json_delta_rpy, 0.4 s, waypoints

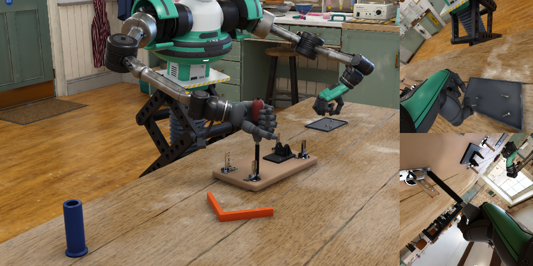R 710 -284 165, 98 15 -10, -18 96 -24, 0, tips 36 62 103, 20 36 70, 5 35 71, -9 31 68, -22 29 67. L 460 254 44, -5 5 -100, 66 75 1, 4, tips 17 -33 106, 18 -61 108, 6 -44 74, -10 -40 66, -21 -39 59. Base. Camera 1612 -1289 594, -73 60 -31, 64 77 -1

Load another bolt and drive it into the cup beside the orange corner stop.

{"right": {"position": {"x": -0.3, "y": -1.3, "z": -6.4}, "rotation": {"roll": 0.3, "pitch": -0.8, "yaw": 0.0}, "thumb": {"thumb_x": -0.9, "thumb_y": 2.7, "thumb_z": -1.5}, "index": {"index_x": 0.9, "index_y": 9.9, "index_z": -11.1}, "middle": {"middle_x": -0.6, "middle_y": 6.1, "middle_z": -16.9}, "ring": {"ring_x": -0.8, "ring_y": 8.2, "ring_z": -21.9}, "little": {"little_x": -0.1, "little_y": 10.0, "little_z": -22.0}}, "left": {"position": {"x": 0.9, "y": -0.3, "z": -0.2}, "thumb": {"thumb_x": 0.0, "thumb_y": 0.2, "thumb_z": 0.0}, "index": {"index_x": -0.8, "index_y": -0.1, "index_z": 0.0}, "middle": {"middle_x": -0.1, "middle_y": 0.1, "middle_z": -0.4}, "ring": {"ring_x": 0.0, "ring_y": 0.0, "ring_z": 0.1}, "little": {"little_x": 0.1, "little_y": 0.0, "little_z": 0.0}}, "base": {"forward": 0.0, "left": 0.2, "turn_left": 0.0}}
